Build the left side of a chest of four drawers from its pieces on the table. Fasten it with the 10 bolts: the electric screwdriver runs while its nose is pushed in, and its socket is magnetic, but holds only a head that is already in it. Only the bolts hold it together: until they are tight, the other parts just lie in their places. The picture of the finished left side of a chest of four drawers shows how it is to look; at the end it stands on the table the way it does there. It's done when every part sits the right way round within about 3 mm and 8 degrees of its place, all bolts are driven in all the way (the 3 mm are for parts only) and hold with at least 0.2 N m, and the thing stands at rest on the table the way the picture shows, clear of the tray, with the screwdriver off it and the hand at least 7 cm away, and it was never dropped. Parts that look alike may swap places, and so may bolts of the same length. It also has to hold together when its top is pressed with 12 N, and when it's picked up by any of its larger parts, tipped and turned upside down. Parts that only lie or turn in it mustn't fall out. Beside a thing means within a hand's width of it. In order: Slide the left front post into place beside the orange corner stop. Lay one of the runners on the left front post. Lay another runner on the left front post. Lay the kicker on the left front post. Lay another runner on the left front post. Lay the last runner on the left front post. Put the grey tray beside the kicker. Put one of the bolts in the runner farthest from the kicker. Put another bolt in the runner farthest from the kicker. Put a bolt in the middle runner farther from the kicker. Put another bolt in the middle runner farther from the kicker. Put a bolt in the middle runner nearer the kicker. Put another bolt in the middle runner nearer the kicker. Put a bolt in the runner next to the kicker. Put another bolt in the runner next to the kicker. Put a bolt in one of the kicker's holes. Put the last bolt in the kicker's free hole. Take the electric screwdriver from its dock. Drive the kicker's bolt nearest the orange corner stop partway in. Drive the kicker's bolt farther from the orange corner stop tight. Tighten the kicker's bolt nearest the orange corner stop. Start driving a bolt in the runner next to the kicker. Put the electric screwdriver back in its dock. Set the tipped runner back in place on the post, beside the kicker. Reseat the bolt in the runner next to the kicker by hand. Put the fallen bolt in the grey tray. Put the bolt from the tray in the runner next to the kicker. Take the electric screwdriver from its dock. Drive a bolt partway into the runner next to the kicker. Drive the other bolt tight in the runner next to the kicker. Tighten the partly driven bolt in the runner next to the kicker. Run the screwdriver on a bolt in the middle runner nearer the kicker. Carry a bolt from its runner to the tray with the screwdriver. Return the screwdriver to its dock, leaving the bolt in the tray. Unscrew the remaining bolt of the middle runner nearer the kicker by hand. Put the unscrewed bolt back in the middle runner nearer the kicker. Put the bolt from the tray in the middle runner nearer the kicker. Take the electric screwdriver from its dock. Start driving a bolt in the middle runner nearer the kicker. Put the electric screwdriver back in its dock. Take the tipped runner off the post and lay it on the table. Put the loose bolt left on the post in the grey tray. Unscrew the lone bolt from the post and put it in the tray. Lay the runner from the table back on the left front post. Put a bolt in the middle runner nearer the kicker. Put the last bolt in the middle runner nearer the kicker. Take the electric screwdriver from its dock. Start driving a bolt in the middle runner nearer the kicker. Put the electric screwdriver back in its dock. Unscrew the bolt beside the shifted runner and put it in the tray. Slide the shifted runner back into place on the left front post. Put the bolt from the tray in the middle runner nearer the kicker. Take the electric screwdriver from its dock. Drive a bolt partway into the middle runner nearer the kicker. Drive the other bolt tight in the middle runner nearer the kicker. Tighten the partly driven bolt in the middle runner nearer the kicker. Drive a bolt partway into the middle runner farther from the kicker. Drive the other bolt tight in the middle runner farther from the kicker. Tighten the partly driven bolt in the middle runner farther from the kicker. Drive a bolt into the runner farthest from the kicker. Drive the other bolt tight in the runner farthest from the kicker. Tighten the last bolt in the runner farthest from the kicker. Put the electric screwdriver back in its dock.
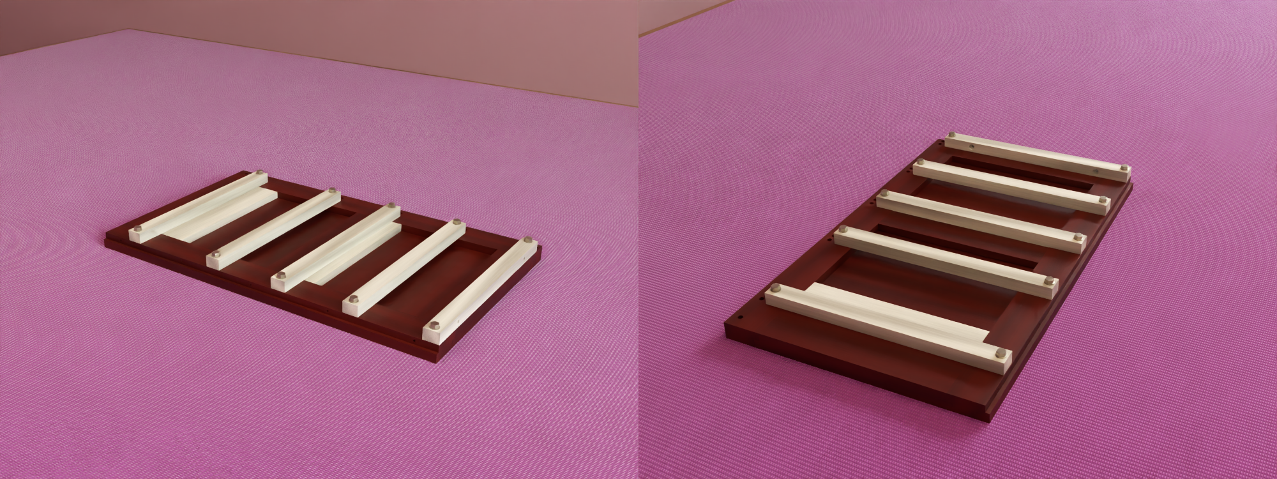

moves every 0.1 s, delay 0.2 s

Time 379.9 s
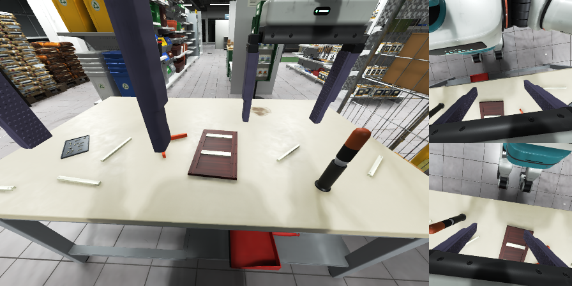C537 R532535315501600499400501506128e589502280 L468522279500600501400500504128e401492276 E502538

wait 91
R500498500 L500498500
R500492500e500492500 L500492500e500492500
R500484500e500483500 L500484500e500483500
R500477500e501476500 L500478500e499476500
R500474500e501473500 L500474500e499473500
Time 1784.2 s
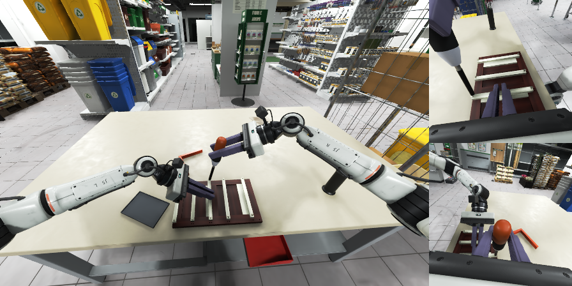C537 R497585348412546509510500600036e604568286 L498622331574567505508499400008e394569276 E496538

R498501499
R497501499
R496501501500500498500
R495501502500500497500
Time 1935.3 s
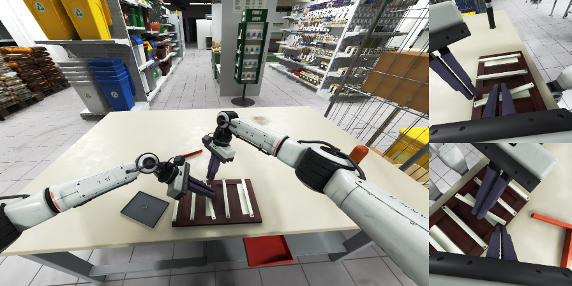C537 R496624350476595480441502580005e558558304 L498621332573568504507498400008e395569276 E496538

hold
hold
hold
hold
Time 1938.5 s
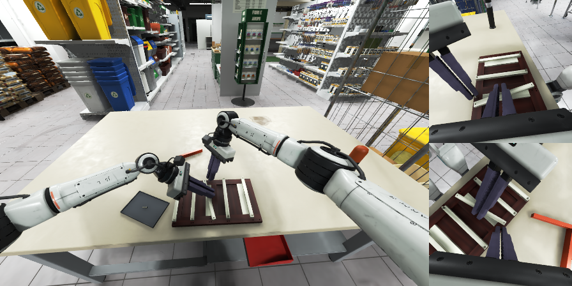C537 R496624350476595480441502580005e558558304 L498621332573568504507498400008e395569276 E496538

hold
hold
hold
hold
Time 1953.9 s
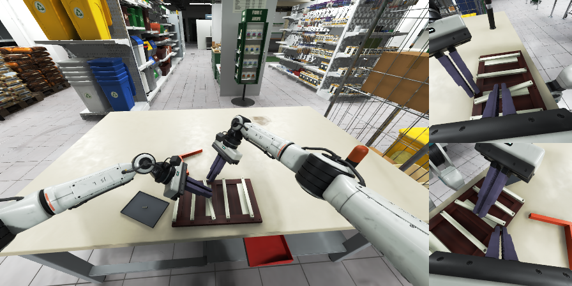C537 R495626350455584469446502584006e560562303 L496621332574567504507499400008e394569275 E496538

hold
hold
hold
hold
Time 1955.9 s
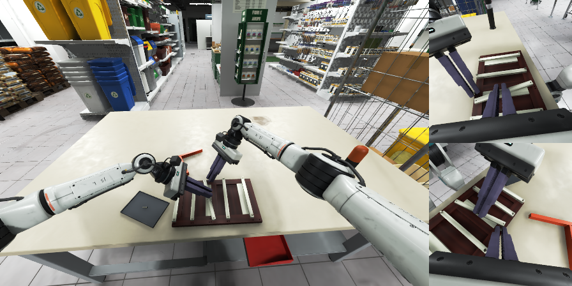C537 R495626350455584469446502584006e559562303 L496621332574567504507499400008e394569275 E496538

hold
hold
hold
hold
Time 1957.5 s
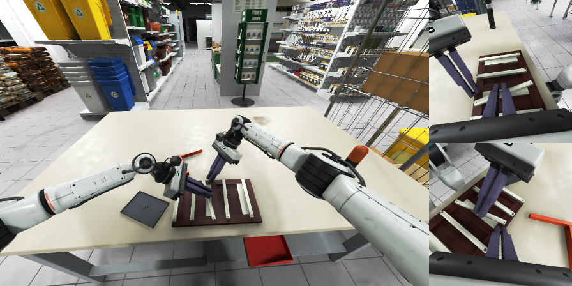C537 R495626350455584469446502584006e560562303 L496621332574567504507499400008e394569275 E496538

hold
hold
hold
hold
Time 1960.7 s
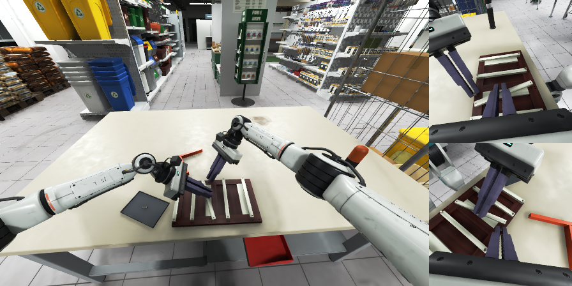C537 R495626350454584469446502584006e560561303 L496621332574567504507498400008e394569275 E496538

hold
hold
hold
hold
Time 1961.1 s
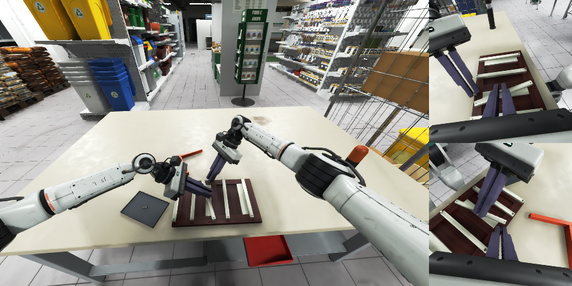C537 R495626350454584469446502584006e560561303 L496621332574567504507499400008e394569275 E496538

hold
hold
hold
hold
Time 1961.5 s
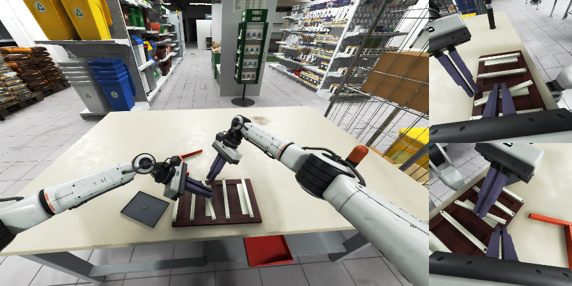C537 R495626350455584469446502584006e560561303 L496621332574567504507499400008e394569275 E496538

hold
hold
hold
hold
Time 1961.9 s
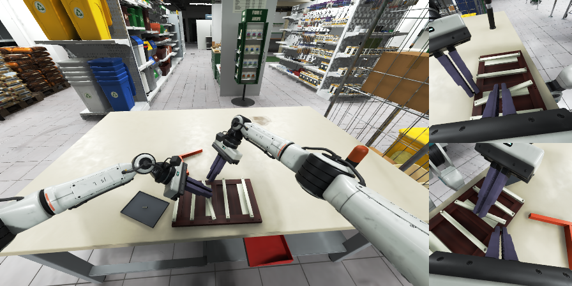C537 R495625350455584469446502584006e560561303 L496621332574567504507499400008e394569275 E496538

hold
hold
hold
hold
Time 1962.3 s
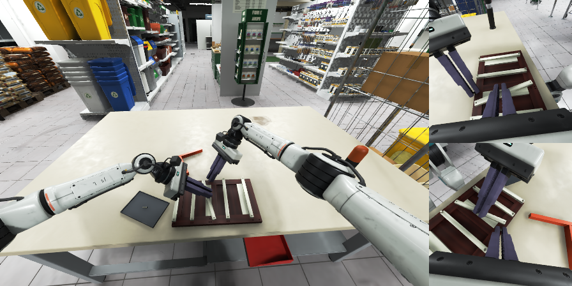C537 R495625350455584469446502584006e560561303 L496621332574567504507499400008e394569275 E496538

hold
R500500500
R499501500500500501515
R500501500500500501506
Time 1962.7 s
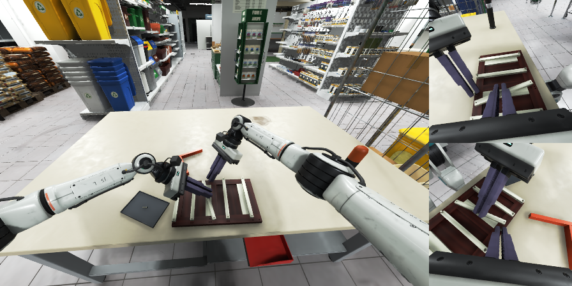C537 R496625350455584469446502584006e560561303 L496621332574567504507499400008e394569275 E496538

hold
R500501500
R500501500500504500500
R500501501500511499500
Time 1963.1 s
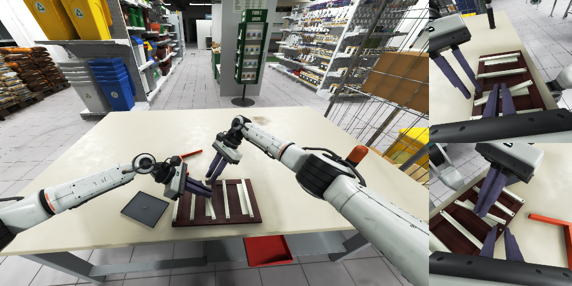C537 R495626350454583469446501584021e560562303 L496621332574567504507499400008e394569275 E496538

R501501501500517500500
R501500500500518500500
R500501500499518500500
R499500500499518501500
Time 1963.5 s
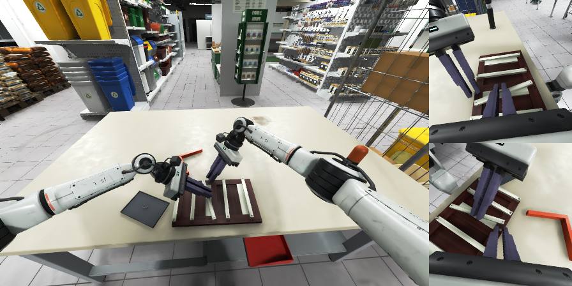C537 R495626350450584477459501591012e568565302 L496621332574567504507499400008e394569275 E496538

R500501500500518501500
R500500500500518500500
R500500500500518500500
R500500499500518500500
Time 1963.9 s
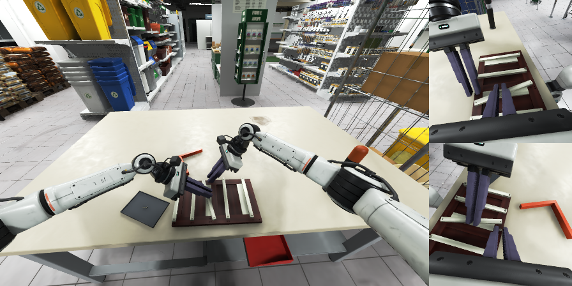C537 R495626350446583491485501599012e579569298 L496621332574567504507499400008e394569275 E496538

R500501499499518500500e513507491
R500500500499518501500
R500501501500518500500
R500500500500518500500
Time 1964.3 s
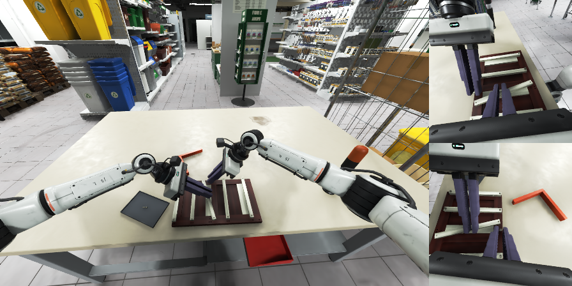C537 R495626349446584506513501599012e586571295 L496621332574567504507499400008e394569275 E496538

R500500500500518500500
R500500500500518500500
R499501500500518500500
R500501500500518500500
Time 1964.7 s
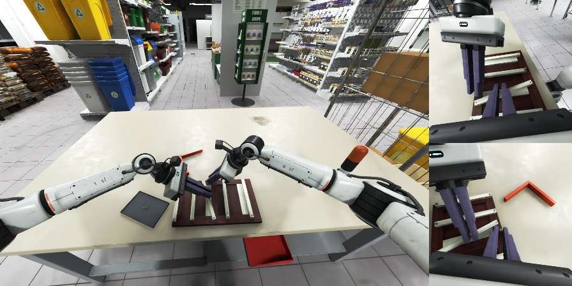C537 R495626349449584521539501592012e590573292 L496621332574567504507499400008e394569275 E496538

R500501500500514500500
hold
hold
hold
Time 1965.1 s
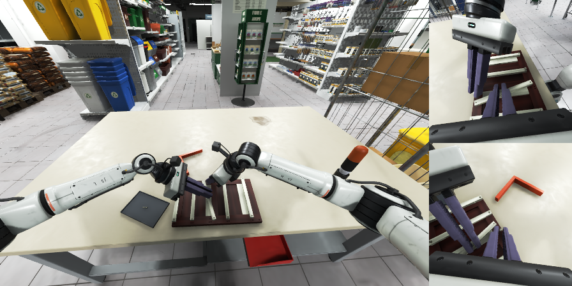C537 R495626349456583533561501579012e589575291 L496621332574567504507499400008e394569275 E496538

R500500500500500500488
hold
hold
hold
R500500500499500501500
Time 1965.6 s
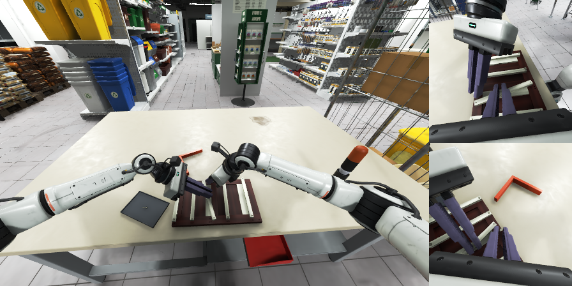C537 R495626349456583534562501579012e589575291 L496621332574567504507499400008e394569275 E496538

hold
R500501500500496500500
R500500500500489500500
R500500500500484500500
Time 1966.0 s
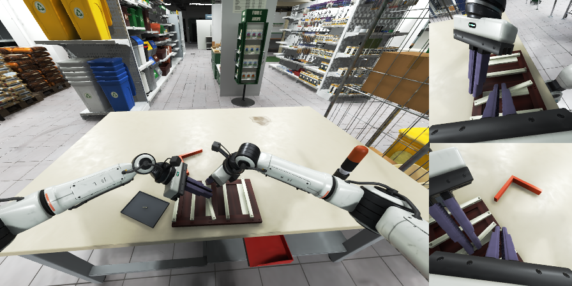C537 R495626349456583534562501578006e589575291 L496621332574567504507499400008e394569275 E496538

R500500500500483500500
R500500500500483500500
R500500501500483499500
R500500501500483499500
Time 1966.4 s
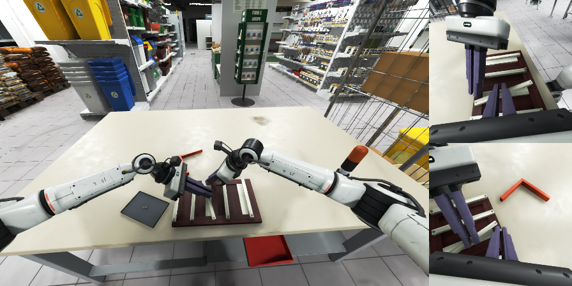C537 R495626349450583524544501590006e590573292 L496621332574567504507499400008e394569275 E496538

R500500500500483500500
R500500500501483500500
R500500501501483500500
R500500501500483500500
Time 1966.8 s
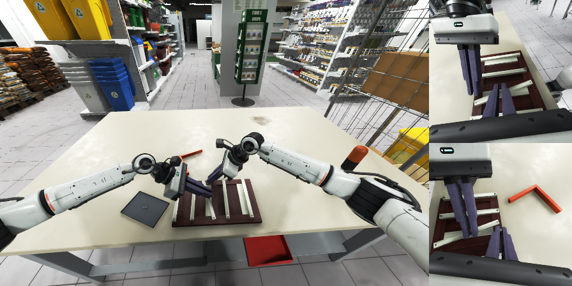C537 R495626349446583509520502598006e588571294 L496621332574567504507499400008e394569275 E496538

R500500501500483500500
R500500501501483500500
R500500501501483500500
R500500501500483500500
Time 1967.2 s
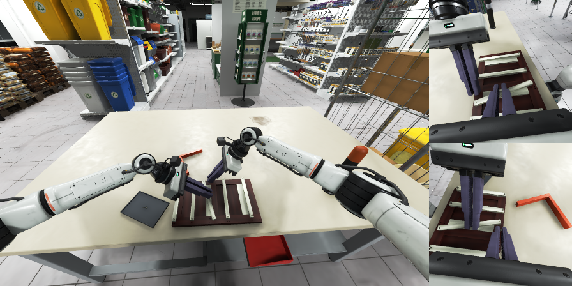C537 R495626349445583495493502600006e582569297 L496621332574567504507499400008e394569275 E496538

R500500501500483500500
R500500501501483500500
R500500501501483500500
R500499501501487500500
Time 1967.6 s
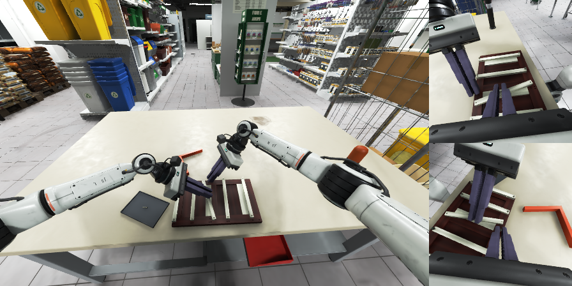C537 R495626350448583480468502595006e572566301 L496621332574567504507499400008e394569275 E496538

R500499501501494500500
R500498501
R500498501500500500500
hold
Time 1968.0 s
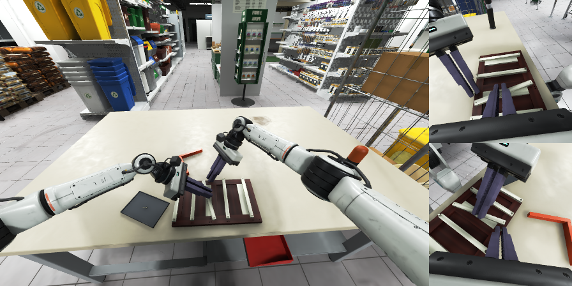C537 R495626350453583472450501587006e563563303 L496621332574567504507499400008e394569275 E496538

hold
hold
hold
hold
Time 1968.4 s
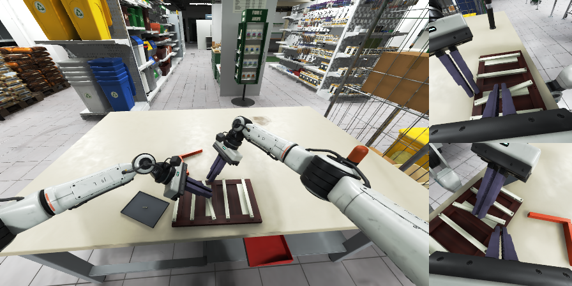C537 R495626350453584472450502587006e563563303 L496621332574567504507499400008e394569275 E496538

hold
hold
hold
hold
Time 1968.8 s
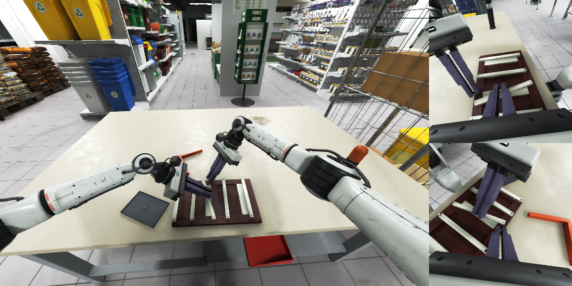C537 R495626350453584472450502587006e563563303 L496621332574567504507499400008e394569275 E496538

hold
hold
hold
hold
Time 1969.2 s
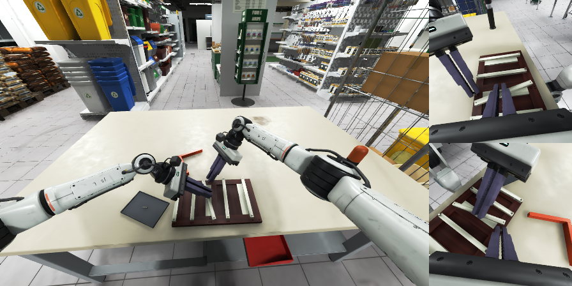C537 R495626350453584472450502587006e563563303 L496621332574567504507499400008e394569275 E496538

hold
hold
hold
hold
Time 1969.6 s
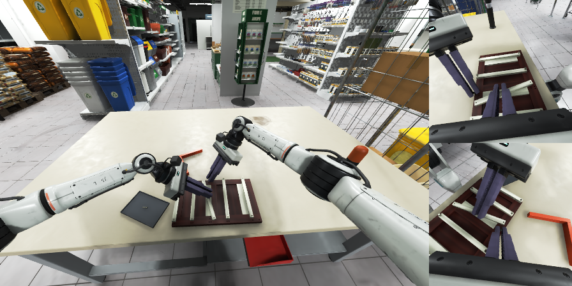C537 R495626350453584472450501587006e563563303 L496621332574567504507499400008e394569275 E496538

hold
hold
hold
hold
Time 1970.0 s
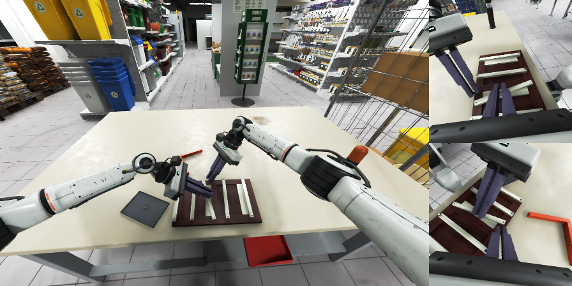C537 R495626350453584472450501587006e563563303 L496621332574567504507499400008e394569275 E496538

hold
hold
hold
hold
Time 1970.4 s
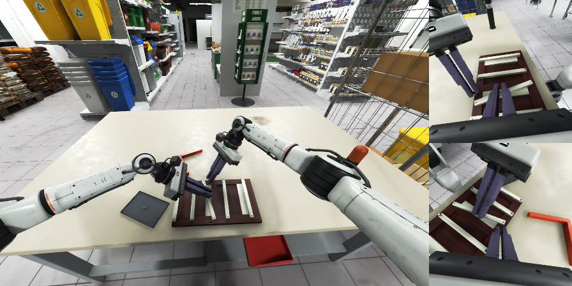C537 R495626350453584472450501587006e563563303 L496621332574567504507499400008e394569275 E496538

hold
hold
hold
hold
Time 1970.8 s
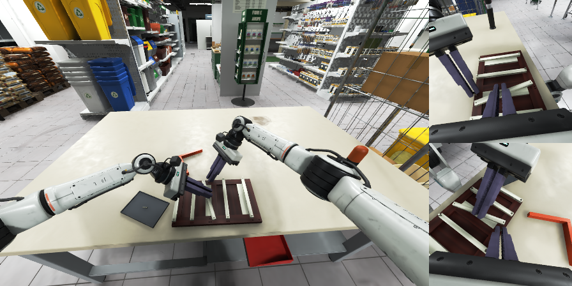C537 R495626350453584472450501587006e563563303 L496621332574567504507499400008e394569275 E496538

hold
hold
hold
hold
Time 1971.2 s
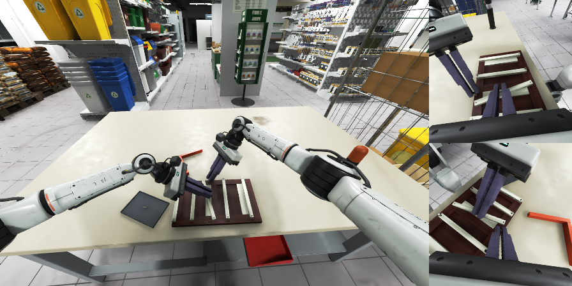C537 R495626350453584472450501587006e563563303 L496621332574567504507499400008e394569275 E496538

hold
hold
hold
hold
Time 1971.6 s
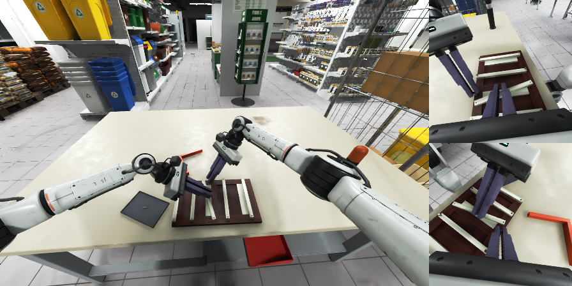C537 R495626350453584472450501587006e563563303 L496621332574567504507499400008e394569275 E496538

hold
hold
hold
hold
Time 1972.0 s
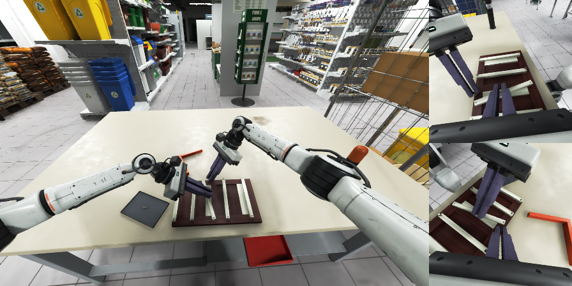C537 R495626350453584472450501587006e563563303 L496621332574567504507499400008e394569275 E496538

hold
hold
hold
hold
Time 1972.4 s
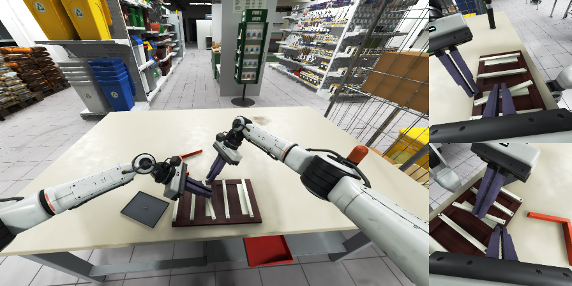C537 R495626350453584472450501587006e563563303 L496621332574567504507499400008e394569275 E496538

hold
hold
hold
hold
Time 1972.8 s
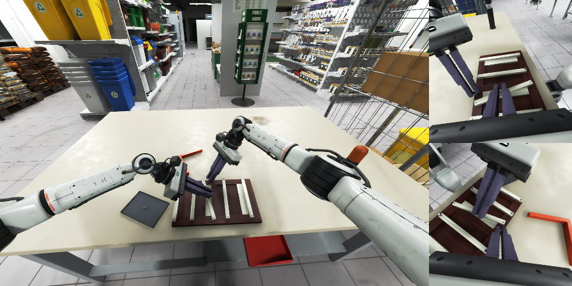C537 R495626350453584472450501587006e563563303 L496621332574567504507499400008e394569275 E496538

hold
R501499500
R501500500
R501501500500500500515
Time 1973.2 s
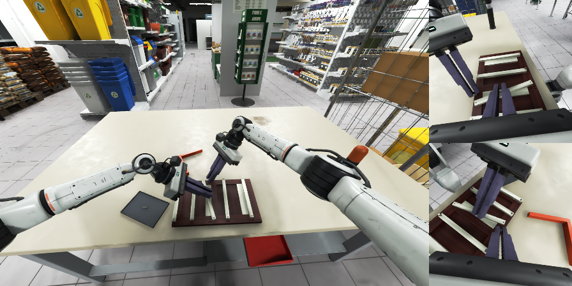C537 R495626350453584472450501587006e563563303 L496621332574567504507499400008e394569275 E496538

R500501500500500500506
hold
hold
hold
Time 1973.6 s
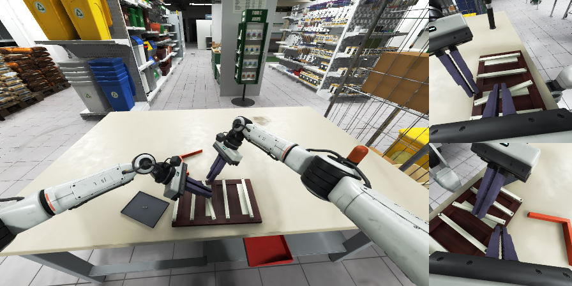C537 R495626350453584472450501587006e563563303 L496621332574567504507499400008e394569275 E496538

hold
R501501500500502500500
R501501500500509500500
R500501501500515500500
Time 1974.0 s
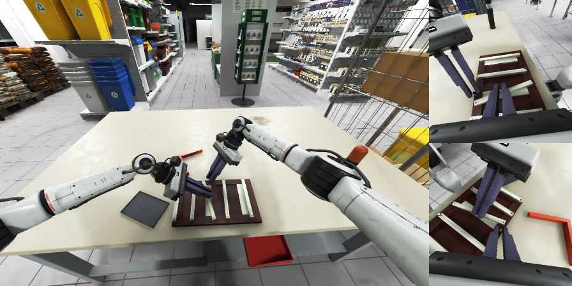C537 R495626350453584472450501587012e563563303 L496621332574567504507499400008e394569275 E496538

R500500500499517500500
R500500500500517500500
R500500500500517500500
R500500500500517501500
